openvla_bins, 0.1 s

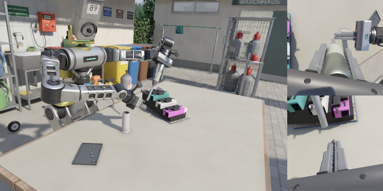R 0 61 1082, 55 38 75, 70 28 -66, 2. L 81 -109 1098, -28 95 -16, -75 -32 -57, 34. Base. Camera 526, 7 -94 -32

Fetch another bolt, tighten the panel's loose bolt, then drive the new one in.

128 128 128 128 128 128 1 128 128 128 128 128 128 55 128 128 128
